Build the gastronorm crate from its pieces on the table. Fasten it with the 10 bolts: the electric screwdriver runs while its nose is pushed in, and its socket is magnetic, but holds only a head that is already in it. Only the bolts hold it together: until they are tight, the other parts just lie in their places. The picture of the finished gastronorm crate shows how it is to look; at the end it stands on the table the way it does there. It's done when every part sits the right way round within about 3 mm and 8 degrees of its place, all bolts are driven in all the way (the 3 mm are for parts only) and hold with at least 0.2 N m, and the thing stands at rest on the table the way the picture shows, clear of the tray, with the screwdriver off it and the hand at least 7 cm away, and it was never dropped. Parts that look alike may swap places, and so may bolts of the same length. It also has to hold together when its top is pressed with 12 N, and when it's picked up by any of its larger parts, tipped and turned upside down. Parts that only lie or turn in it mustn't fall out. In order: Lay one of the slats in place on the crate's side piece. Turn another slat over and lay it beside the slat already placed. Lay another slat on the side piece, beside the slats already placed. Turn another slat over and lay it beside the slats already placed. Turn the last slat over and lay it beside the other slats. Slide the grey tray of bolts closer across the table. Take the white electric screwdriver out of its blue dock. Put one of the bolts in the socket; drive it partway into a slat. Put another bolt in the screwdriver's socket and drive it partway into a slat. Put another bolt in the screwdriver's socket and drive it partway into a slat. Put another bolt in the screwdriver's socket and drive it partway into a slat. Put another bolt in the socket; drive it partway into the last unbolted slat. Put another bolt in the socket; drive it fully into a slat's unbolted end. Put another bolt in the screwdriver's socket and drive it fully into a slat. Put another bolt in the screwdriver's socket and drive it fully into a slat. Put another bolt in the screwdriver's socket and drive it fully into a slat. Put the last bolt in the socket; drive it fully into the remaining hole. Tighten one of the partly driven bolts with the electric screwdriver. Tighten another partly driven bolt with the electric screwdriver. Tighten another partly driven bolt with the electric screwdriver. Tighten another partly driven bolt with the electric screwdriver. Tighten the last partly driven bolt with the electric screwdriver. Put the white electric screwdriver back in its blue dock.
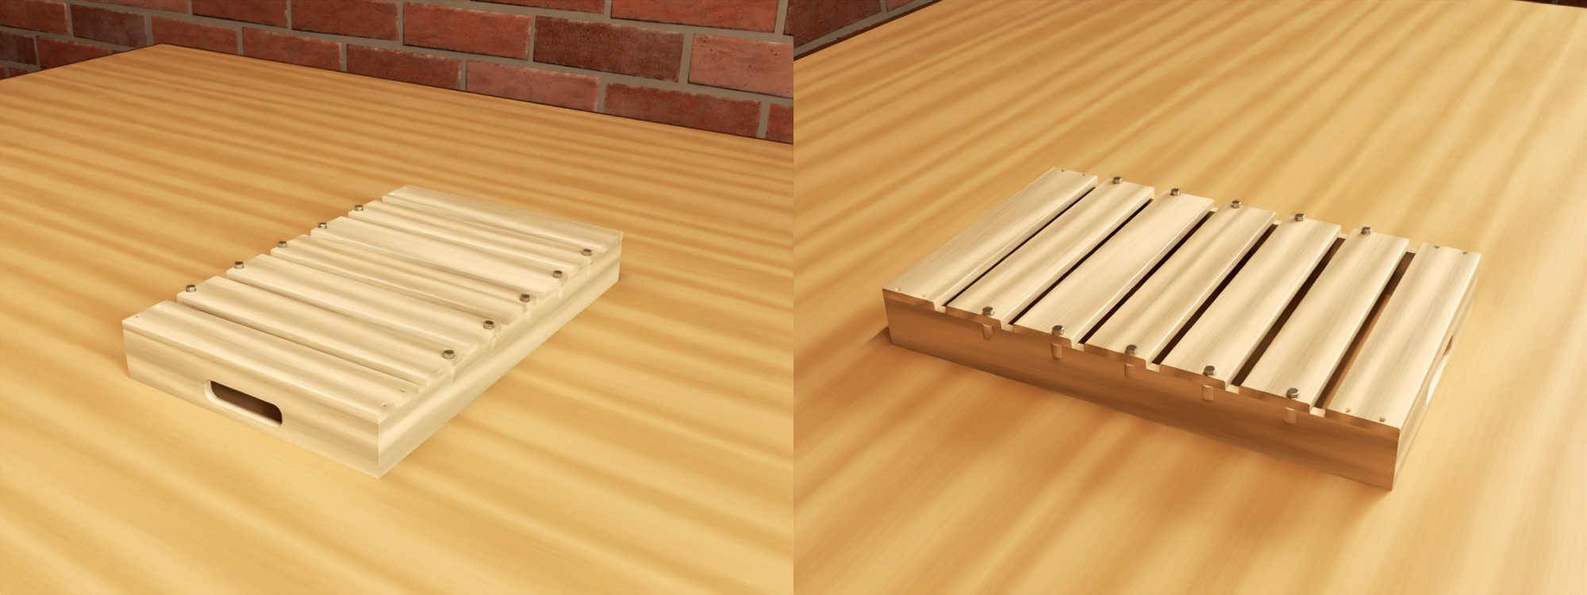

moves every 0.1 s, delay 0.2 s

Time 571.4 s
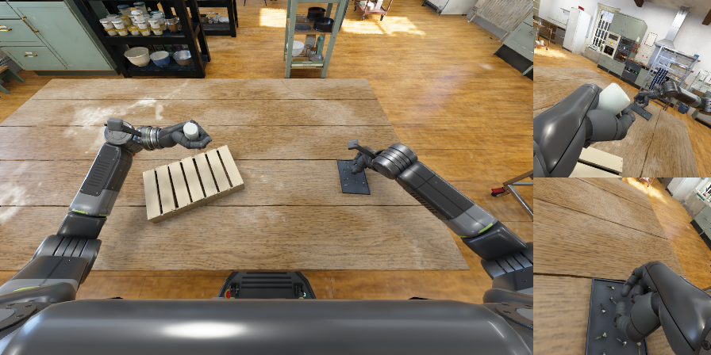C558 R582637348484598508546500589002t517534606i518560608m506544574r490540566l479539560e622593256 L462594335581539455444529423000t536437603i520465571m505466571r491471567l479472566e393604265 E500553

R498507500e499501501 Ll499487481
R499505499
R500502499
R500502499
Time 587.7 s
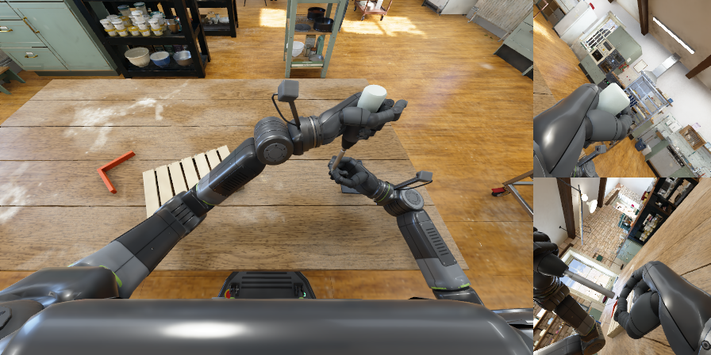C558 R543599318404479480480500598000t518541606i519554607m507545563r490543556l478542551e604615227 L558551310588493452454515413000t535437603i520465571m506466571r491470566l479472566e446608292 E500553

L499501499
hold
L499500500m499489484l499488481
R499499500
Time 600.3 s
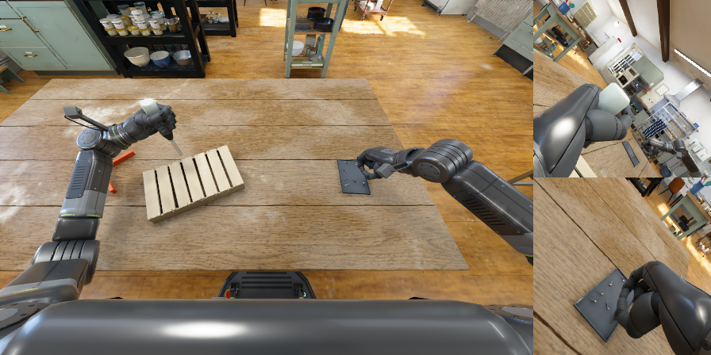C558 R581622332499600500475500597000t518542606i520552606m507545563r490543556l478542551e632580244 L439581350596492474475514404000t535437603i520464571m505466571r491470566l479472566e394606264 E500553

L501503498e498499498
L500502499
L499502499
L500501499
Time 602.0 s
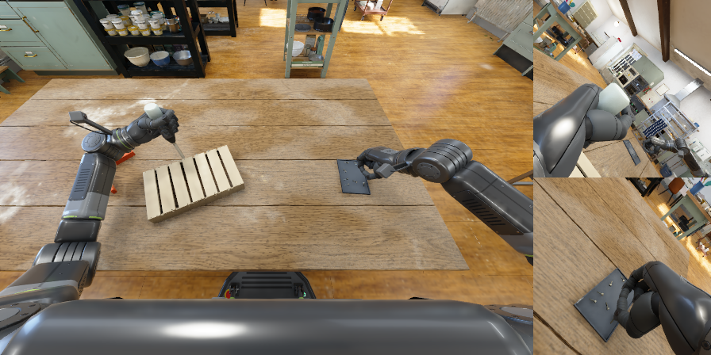C558 R581622332499600500475500597000t518542606i520552606m507545563r490543556l478542551e632580244 L440584349596492474475514404000t535437603i520465571m505466571r491470566l478472566e394607263 E500553

L501500499l499488481
L501501498
L501500499m500489484
L500499501
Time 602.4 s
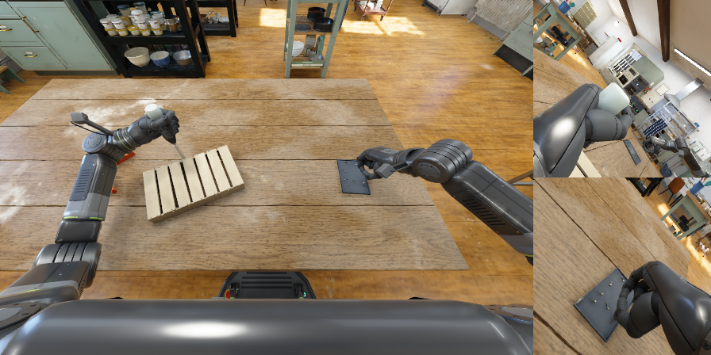C558 R581622332499600500475500597000t518542606i520552606m507545563r490543556l478542551e632580244 L440584349596492474475514404000t535437603i520465571m506466571r491470566l479472566e394607262 E500553

hold
L498499500m499489485
Ll499487481
L499499498
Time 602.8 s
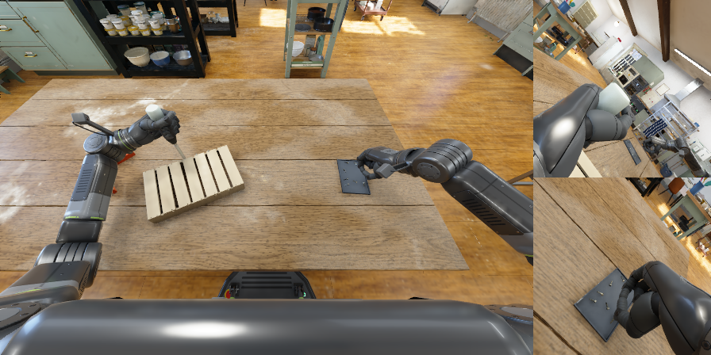C558 R581622332499600500475500597000t518542606i520552606m507545563r490543556l478542551e632580244 L440585349596492474475514404000t535437603i520465571m506466571r491470566l479472566e394607263 E500553

L501499498
L502499498
L501499500
hold
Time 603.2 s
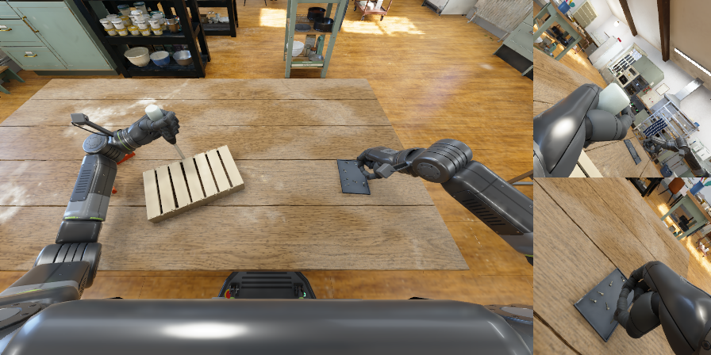C558 R581622332499600500475500597000t518542606i520552606m507545563r490543556l478542551e632580244 L440585349596493474475515404000t535437603i520465571m505466571r491470566l479472566e394607262 E500553

Li502490484
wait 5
Lm500489485
hold
hold
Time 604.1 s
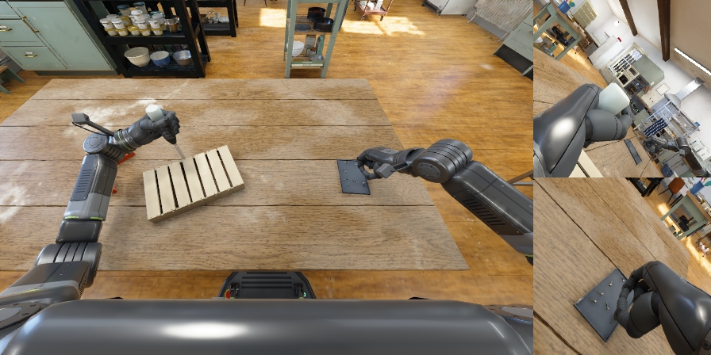C558 R581622332499600500475500597000t518542606i520552606m507545563r490543556l478542551e632580244 L440585349596493474475515404000t535437603i520464571m505466571r491470566l479472566e394607263 E500553

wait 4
L500500499
L501501499
hold
L502502499i501490484
R500499500 L502503499
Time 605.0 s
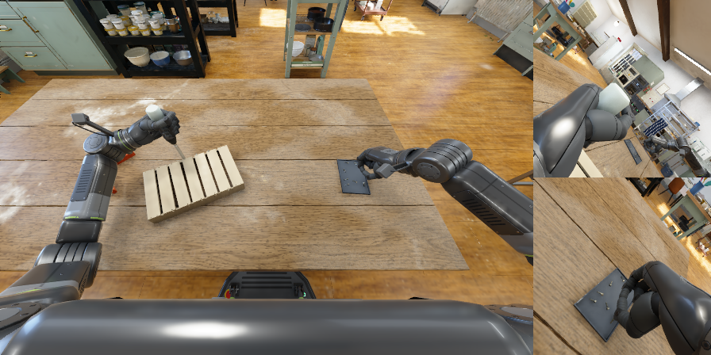C558 R581622332499600500475500597000t518542606i520552606m507545563r490543556l478542551e632580244 L440585349596493474475515404000t535437603i520464571m505466571r491470566l479472566e394607263 E500553

L501504500
hold
L501503500
hold
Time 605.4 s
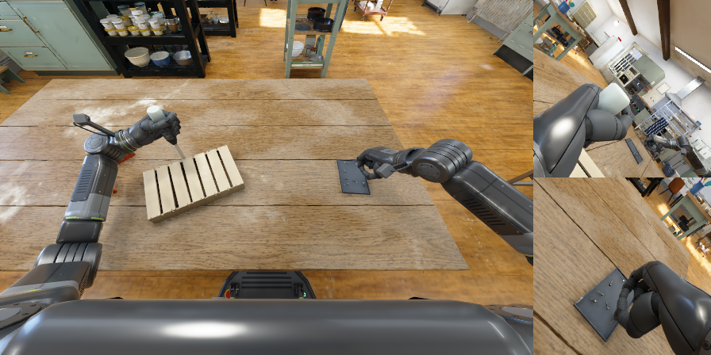C558 R581622332499600500475500597000t518542606i520552606m507545563r490543556l478542551e632580244 L441586349596494474475515404000t535437603i519464571m505466571r491470566l479472566e394607263 E500553

L500503500
hold
hold
hold
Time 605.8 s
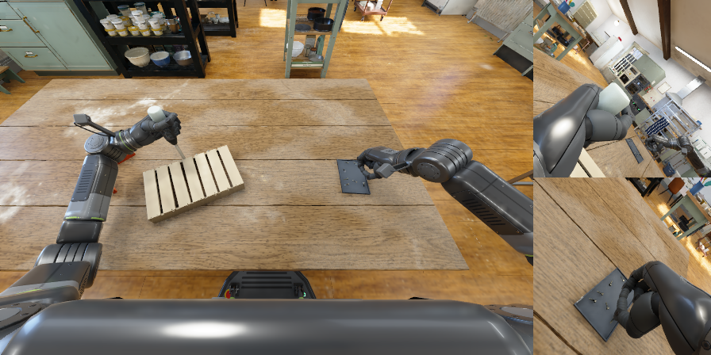C558 R581622332499600500475500597000t518542606i520552606m507545563r490543556l478542551e632580244 L441586349596495474475515404000t535437603i519464571m505466571r491470566l479472566e394607263 E500553

Li502490484
hold
hold
hold
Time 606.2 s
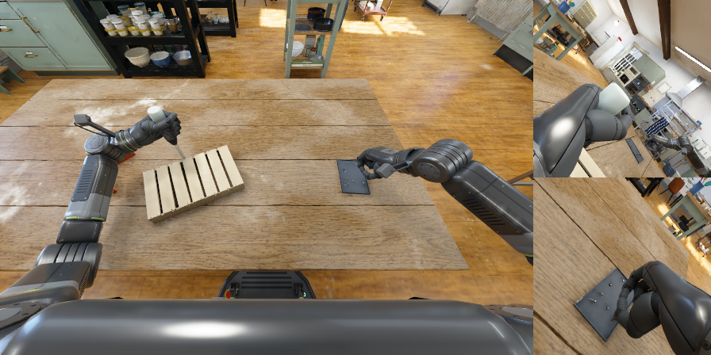C558 R581622332499600500475500597000t518542606i520552606m507545563r490543556l478542551e632580244 L441586349596494474475515404000t535437603i520464571m505466571r491470566l479472566e394607263 E500553

hold
hold
hold
hold
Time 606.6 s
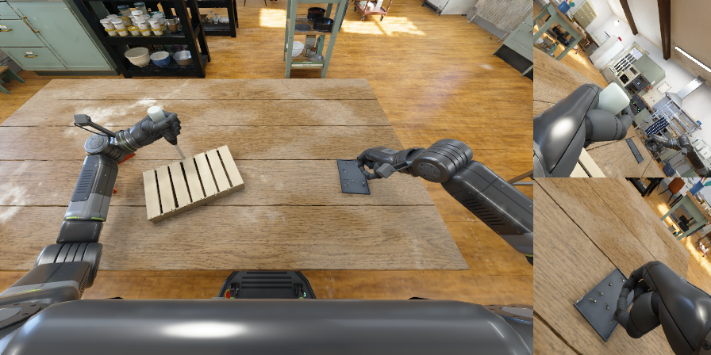C558 R581622332499600500475500597000t518542606i520552606m507545563r490543556l478542551e632580244 L441586349596494474475515404000t535437603i520464571m505466571r491470566l479472566e394607263 E500553

hold
hold
hold
hold
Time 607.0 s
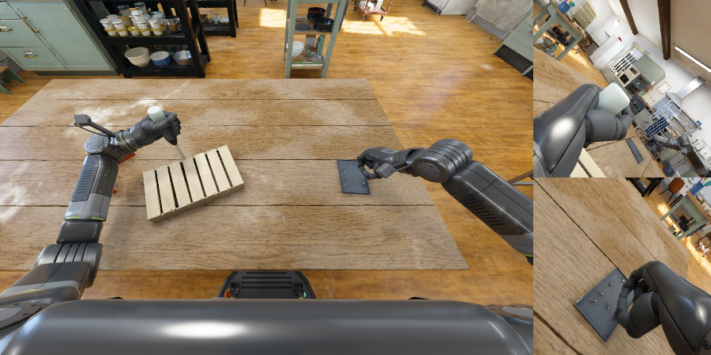C558 R581622332499600500475500597000t518542606i520552606m507545563r490543556l478542551e632580244 L441586349596494474475515404000t535437603i520464571m505466571r491470566l479472566e394607263 E500553

hold
hold
hold
Lr498486489
Ll499488482
hold
hold
Lr498486488
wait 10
L501502499500500499500
L501501499500500500500
L503501498501500501500
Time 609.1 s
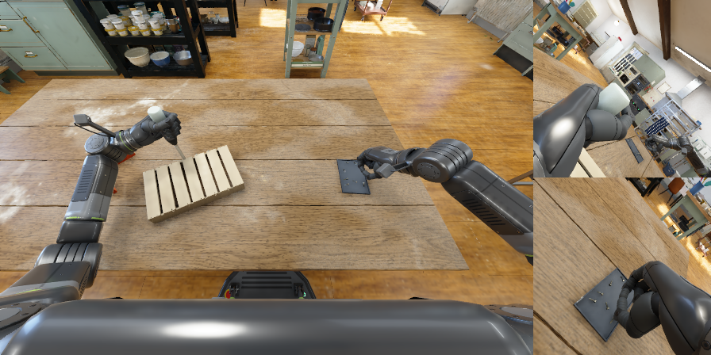C558 R581622332499600500475500597000t518542606i520552606m507545563r490543556l478542551e632580244 L441586349596494474475515404000t535437603i520464571m505466571r491470566l479472566e394607263 E500553

L505502497502500503500
L509505495503500506500
L514507492505500509500
L518509490507500512500
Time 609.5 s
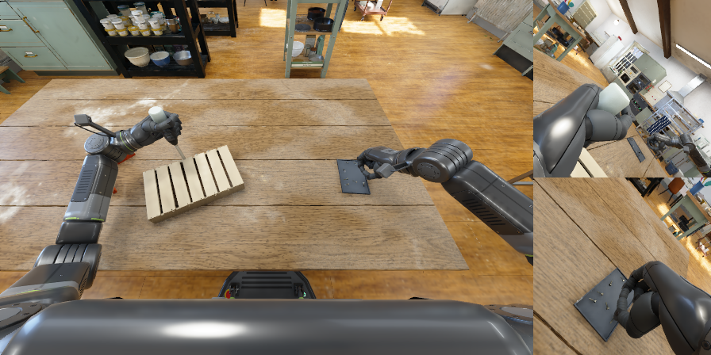C558 R581622332499600500475500597000t518542606i520552606m507545563r490543556l478542551e632580244 L442587348596499474474516405000t535437603i520464571m505466571r491470566l479472566e393607262 E500553

L521511488509500514500
L522513487509500516500l499488481
L520514487509500516500
L518513489508500513500e493497492
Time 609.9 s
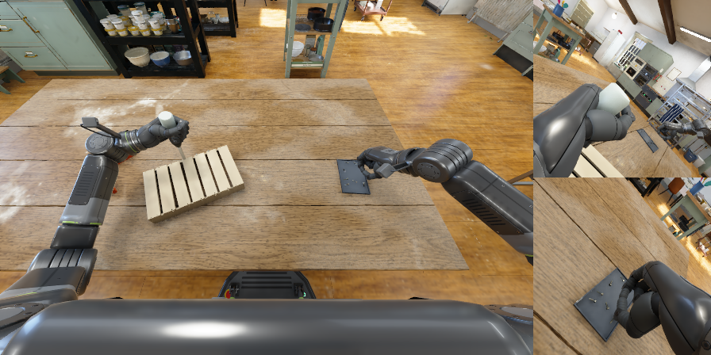C558 R581622332499600500475500597000t518542606i520552606m507545563r490543556l478542551e632580244 L450591344595519475471521407000t535437603i520464571m505466571r491470566l479472566e391607258 E500553

L514509491507500511500
L510502493504500507500
L507496496502500504500
L504493497
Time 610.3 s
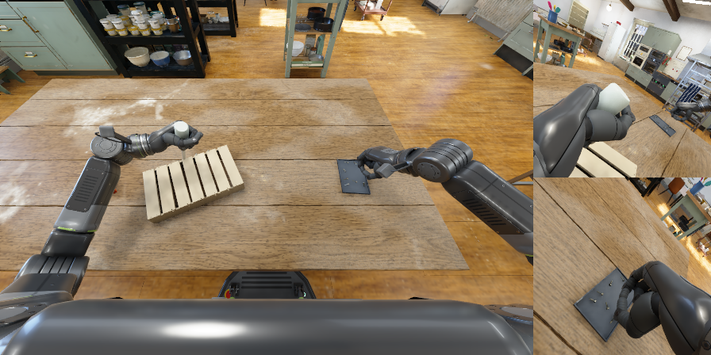C558 R581621332499600500475500597000t518542606i520552606m507545563r490543556l478542551e632580244 L456597340589539477466525409000t535437603i520464571m505466571r491470566l479472566e389605256 E500553

L502492498
hold
hold
hold
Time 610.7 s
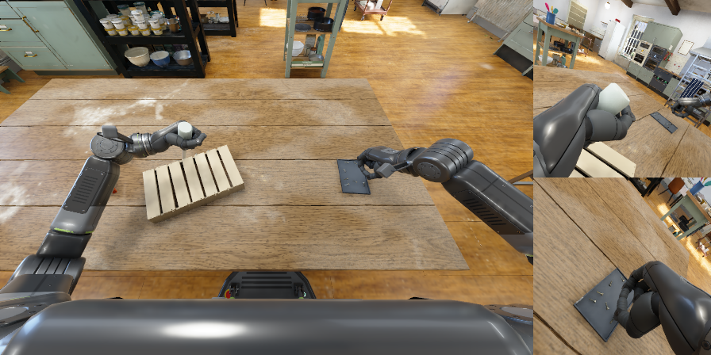C558 R581621332499600500475500597000t518542606i520552606m507545563r490543556l478542551e632580244 L458595339589540478466525409000t535437603i520464571m505466571r491470566l479472566e388604256 E500553

Lr499486488
hold
hold
hold
hold
hold
L500499500501500501500
Lr498486488
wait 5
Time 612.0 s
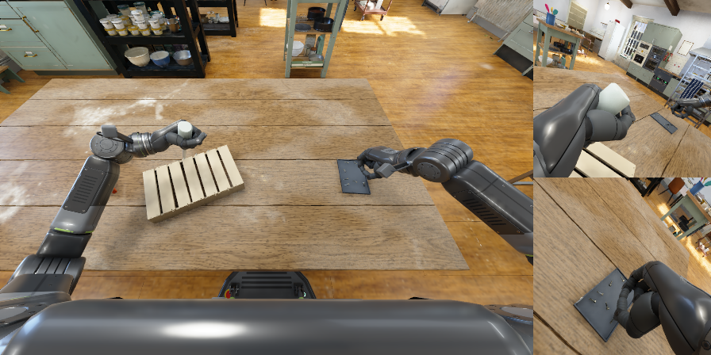C558 R581621332499600500475500597000t518542606i520552606m507545563r490543556l478542551e632580244 L458595339589540478466525409000t535437603i520464571m505466571r491470566l479472566e388605256 E500553

hold
hold
hold
hold
hold
hold
hold
hold
hold
hold
hold
L500498499
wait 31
Rt500504498i500498499
Rt500505496i500495502
Rt500505490i499493510m500499503r500500501
Rt501505483i498496516m500499507r500500503l500499501
Rt501506477i497502517m500499508r500499504l501497503
Rt502503482i499499507m500500505r500499506l500497507
Rr500499504l499498504
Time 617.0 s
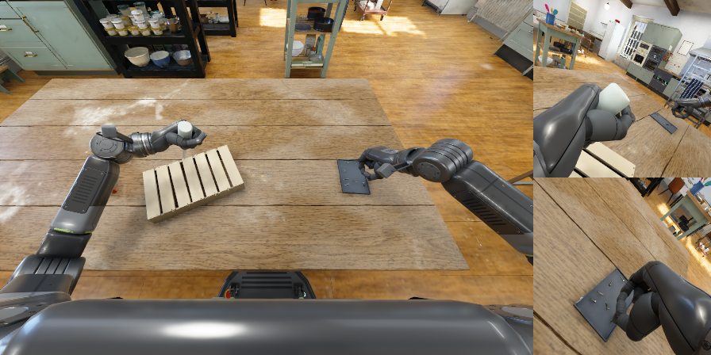C558 R581621332499600500475500597000t519545596i518549621m507544567r490543558l478542552e632580244 L458595339589540478466525409000t535437603i520464571m505466571r491470566l479472566e388605256 E500553

Rt501499495m500500502l499499503
Rt501500496r500500502l500500502
Rt501500497i500499500m500500504r500499504l500500503
Ll498488481
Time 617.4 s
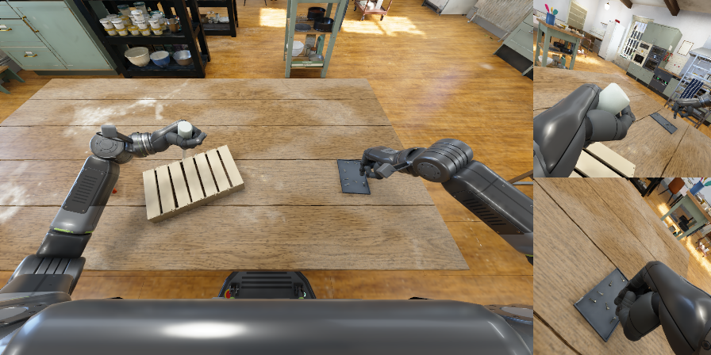C558 R581621332499600500475500597000t520544583i517548624m507544571r490541563l478539557e632580244 L458595339589540478466525409000t535437603i520464571m505466571r491470566l479472566e388605256 E500553

Ri500500501r500499502
hold
hold
Ll499488481
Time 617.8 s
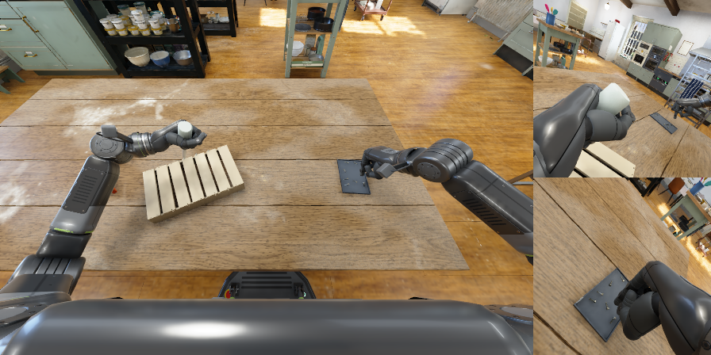C558 R581621332499600500475500597000t521544580i517547624m507544574r490540566l478539560e632580244 L458595339589540478466525409000t535437603i520464571m505466571r491470566l479472566e388605256 E500553

hold
Ll500488481
Ll499488481
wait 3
R500507499
R500519498
R500525498
R500521499
R500513500
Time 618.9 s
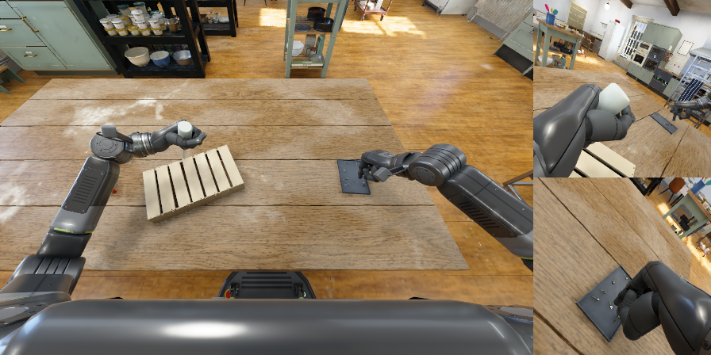C558 R581628332499600500475500597000t521544580i517547624m507544574r490540566l478539560e631582243 L458595339589540478466525409000t535437603i520464571m505466571r491470566l479472566e388605256 E500553

hold
hold
hold
hold
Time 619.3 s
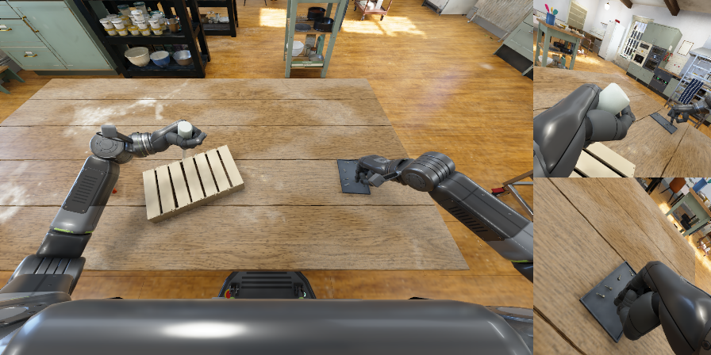C558 R581631332499600500475500597000t521544580i517547624m507544574r490540566l478539560e630584242 L458595339589540478466525409000t535437603i520464571m505466571r491470566l479472566e388605256 E500553

hold
R500500500 Ll500488481
R501502500 Li502491483
R501504500
R501507500
R501508500
R501507500 Ll499488481
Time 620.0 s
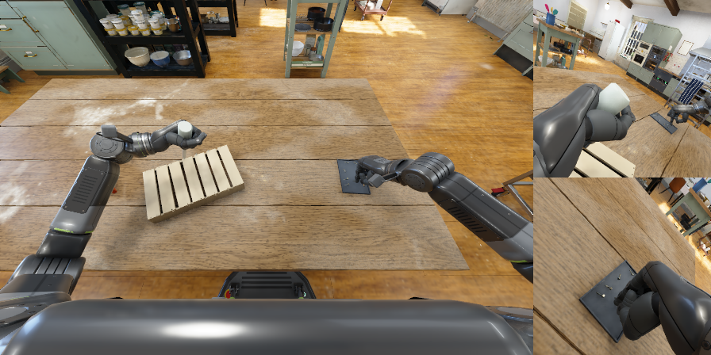C558 R581633332499600500475500597000t521544580i517547624m507544574r490540566l478539560e630584242 L458595339589540478466525409000t535437603i520464571m505466571r491470566l479472566e388605256 E500553

R502505501
R504503502
R504501503
R504499503
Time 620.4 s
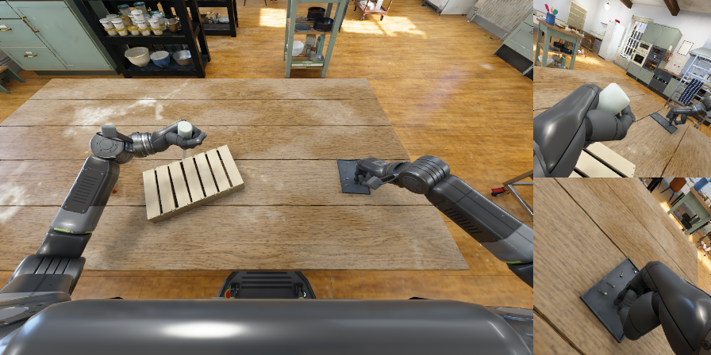C558 R582636332499600500475500597000t521544580i517547624m507544574r490540566l478539560e630585242 L458595339589540478466525409000t535437603i520464571m505466571r491470566l479472566e388605256 E500553

R503498503
R503497502
R503496502
R504492501
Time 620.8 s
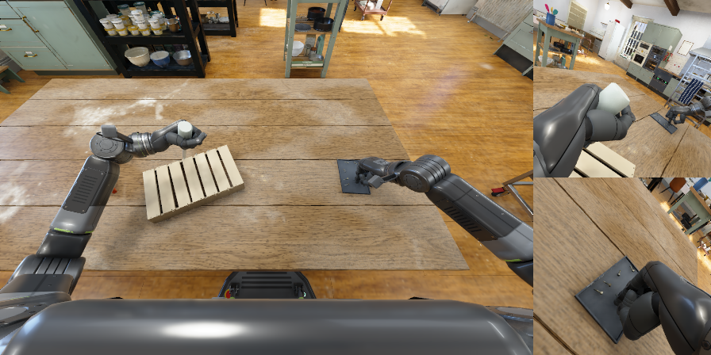C558 R583636334499600500475500597000t521544580i517547624m507544574r490540566l478539560e630585242 L458595339589540478466525409000t535437603i520464571m505466571r491470566l479472566e388605256 E500553

R506490499 Li501490484
R511489497
R515493495
R517499495
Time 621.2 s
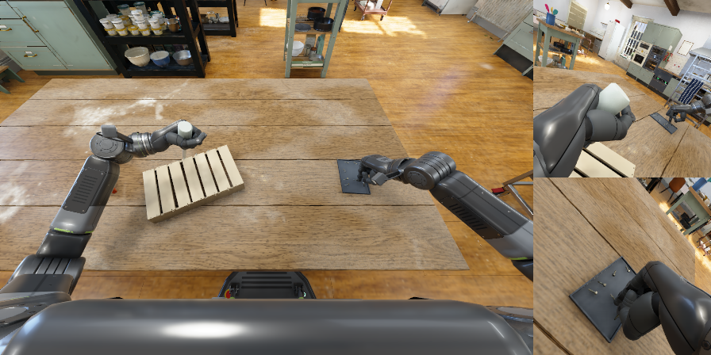C558 R585633334499600500475500597000t521544580i517547624m507544574r490540566l478539560e631581242 L458595339589540478466525409000t535437603i520464571m505466571r491470566l479472566e388605256 E500553

R514505495
R508507498
R502507499
R497505501
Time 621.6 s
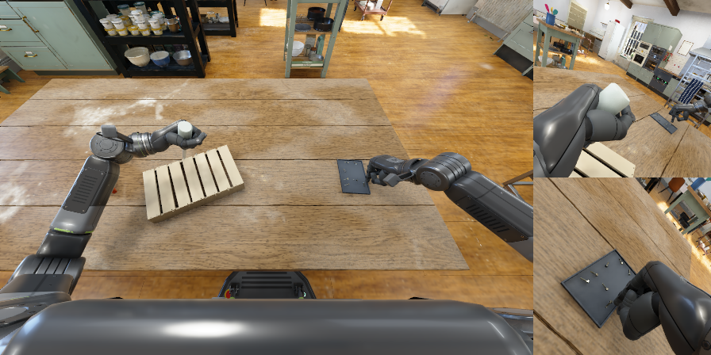C558 R592633332499600500475500597000t521544580i517547624m507544574r490540566l478539560e633577239 L458595339589540478466525409000t535437603i519464571m505466571r491470566l479472566e388605256 E500553

R495504501
R493502502 Ll498488481
R492501501
R492499500
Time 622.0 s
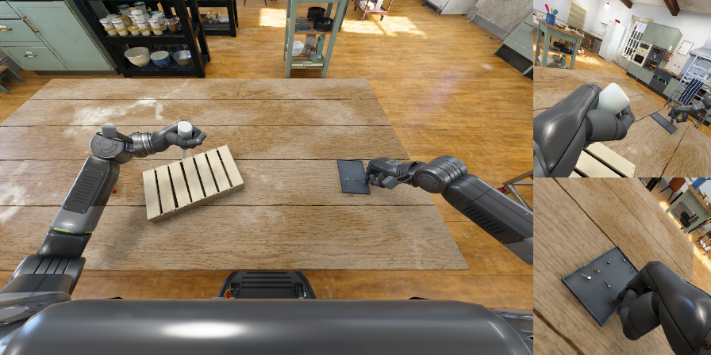C558 R590636332499600500475500597000t521544580i517547624m507544574r490540566l478539560e632579240 L458595339589540478466525409000t535437603i519464571m505466571r491470566l479472566e388605256 E500553

R493499499
R495499499 Ll499488481
R495499498 Li502490484
R496498498
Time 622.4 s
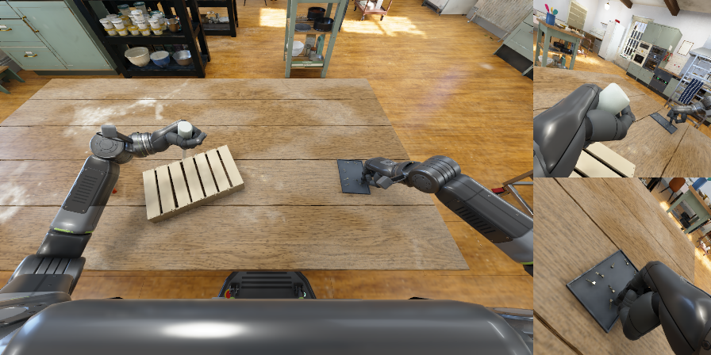C558 R588636333499600500475500597000t521544580i517547624m507544574r490540566l478539560e631582240 L458595339589540478466525409000t535437603i519464571m505466571r491470566l478472566e388605256 E500553

R497497499
R497495499
R496492501
R493490505
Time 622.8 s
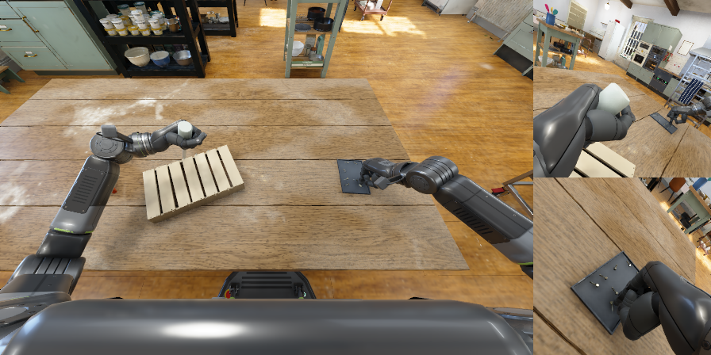C558 R586635332499600500475500597000t521544580i517547624m507544574r490540566l478539560e631582240 L458595339589540478466525409000t535437603i520464571m505466571r491470566l478472566e388605256 E500553

R488491511
R482493518 Ll500488481
R479497522
R479501522
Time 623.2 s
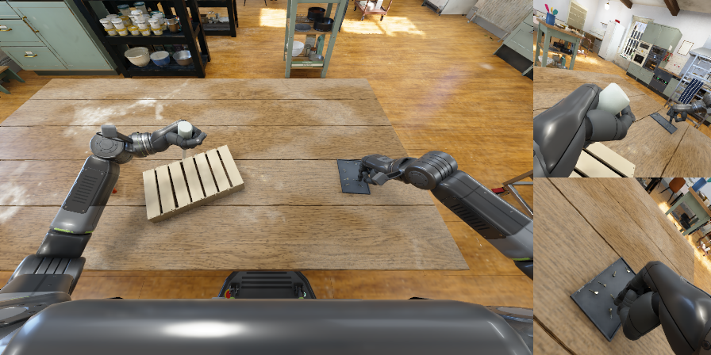C558 R583632335499600500475500597000t521544580i517547624m507544574r490540566l478539560e628586246 L458595339589540478466525409000t535437603i520464571m505466571r491470566l478472566e388605256 E500553

R481504519
R487507513
R493508507
R499506502
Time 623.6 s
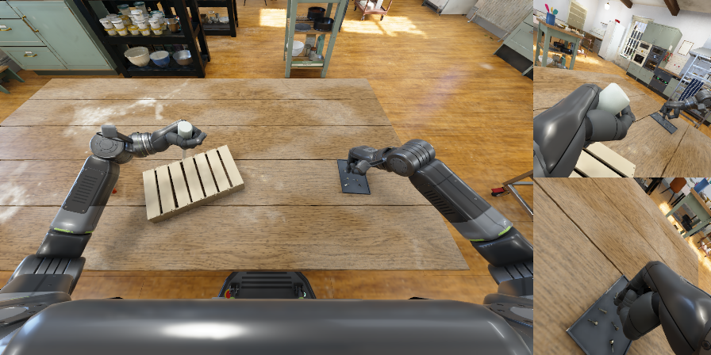C558 R575633344499600500475500597000t521544580i517547624m507544574r490540566l478539560e621595254 L458595339589540478466525409000t535437603i520464571m505466571r491470566l479472566e388605256 E500553

R503504500
R506503499 Ll499488481
R507501500
R507499501
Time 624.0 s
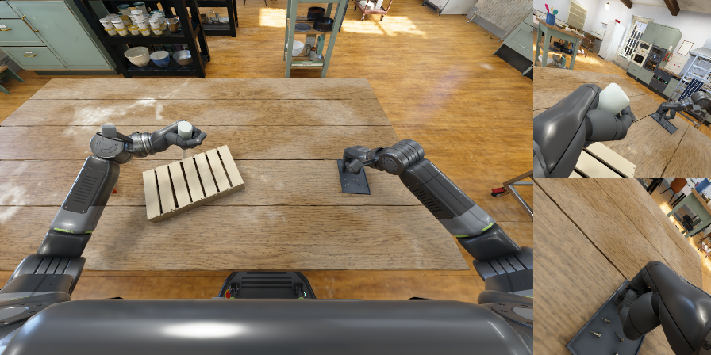C558 R574636345499600500475500597000t521544580i517547624m507544574r490540566l478539560e621595254 L458595338589540478466525409000t535437603i520464571m505466571r491470566l479472566e388605256 E500553

R507499502
R506499502
R505499502
R504499502
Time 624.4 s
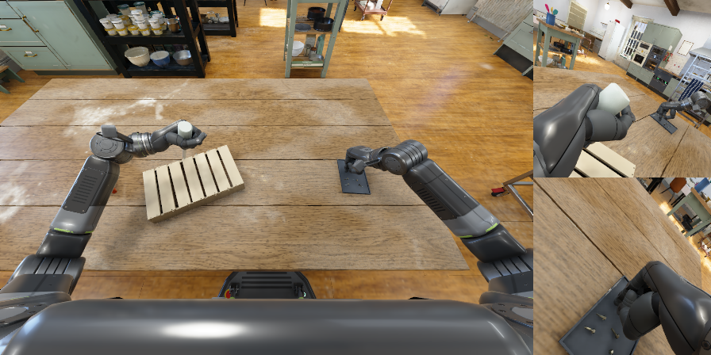C558 R577636346499600500475500597000t521544580i517547624m507544574r490540566l478539560e622594254 L458595339589540478466525409000t535437603i520464571m505466571r491470566l479472566e388605256 E500553

R503498502i499502501
R502497502
R501494503i500501500
R502491505
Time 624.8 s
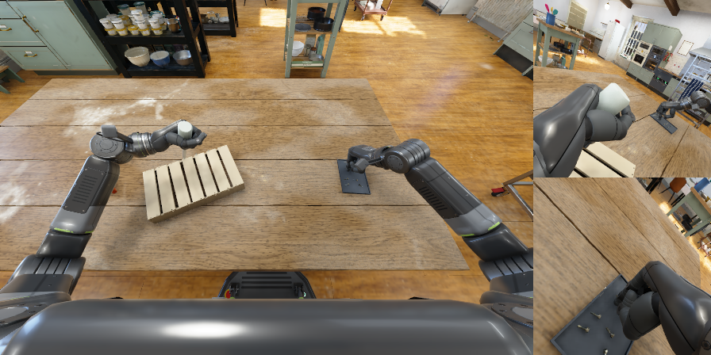C558 R579636347499600500475500597000t521544580i517548624m507544574r490540566l478539560e622594254 L458595339589540478466525409000t535437603i520464571m505466571r491470566l479472566e388605256 E500553

R503489508
R504491515
R505493520
R505499520
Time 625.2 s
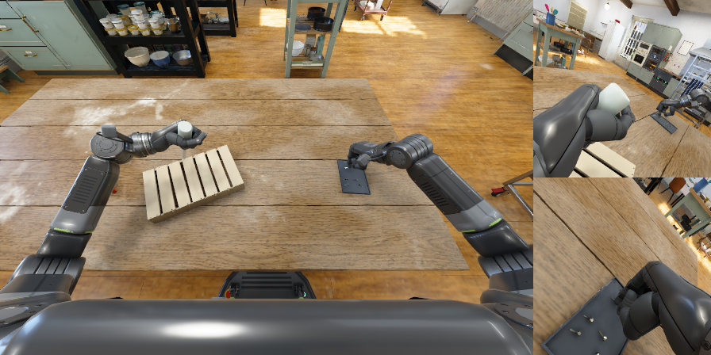C558 R580633350499600500475500597000t521544580i517548624m507544574r490540566l478539560e621593258 L458595339589540478466525409000t535437603i520464571m505466571r491470566l479472566e388605256 E500553

R505504516
R502507509
R501506503
R500505497
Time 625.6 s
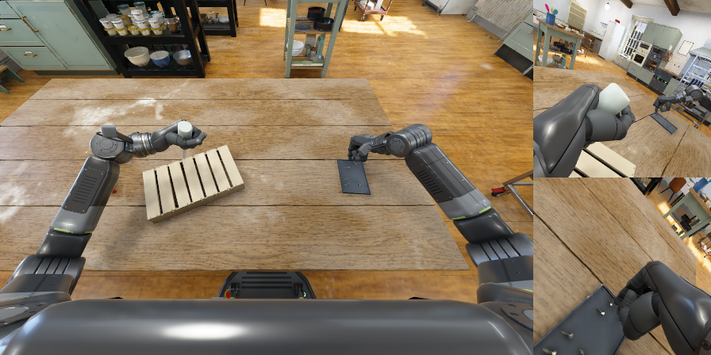C558 R582633357499600500475500597000t521544580i517548624m507544574r490540566l478539560e618595262 L458595339589540478466525409000t535437603i520464571m505466571r491470566l479472566e388605256 E500553

R500504495
R499502494
R498500494
R498499494 Ll498488481
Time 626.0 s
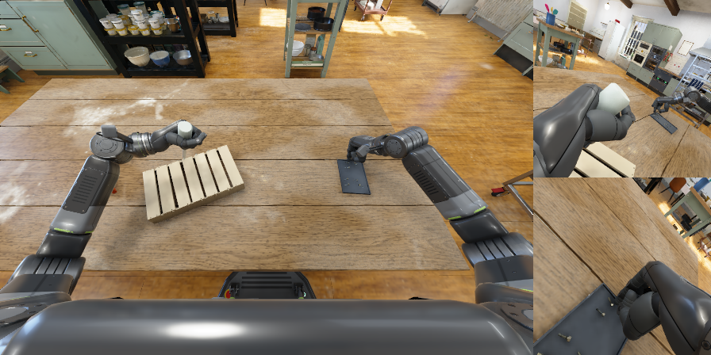C558 R582635357499600500475500597000t521544580i517548624m507544574r490540566l478539560e618595261 L458595338589540478466525409000t535437603i520464571m505466571r491470566l479472566e388605256 E500553

R498498496
R499496497
R501494498 Ll499488481
R505491499
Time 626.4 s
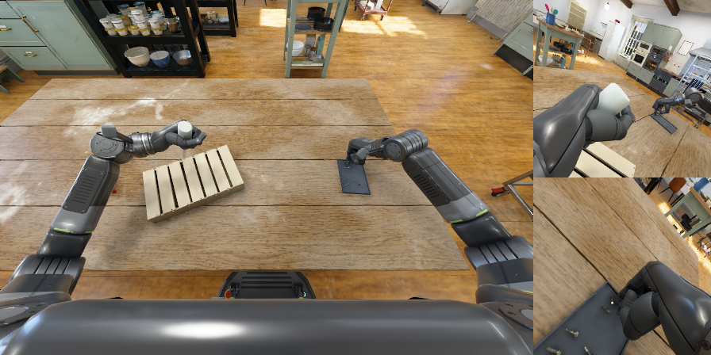C558 R581635355499600500475500597000t521544580i517548624m507544574r490540566l478539560e619595260 L458595339589540478466525409000t535437603i520464571m505466571r491470566l478472566e388605256 E500553

R510491500
R516492500
R520496500
R520501500
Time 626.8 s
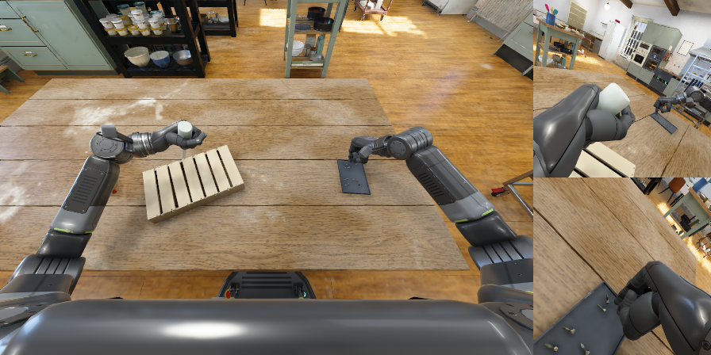C558 R583633355499600500475500597000t521544580i517548624m507544574r490540566l478539560e621593260 L458595339589540478466525409000t535437603i520464571m505466571r491470566l478472566e388605256 E500553

R515506500
R508507499
R501506498
R497504497
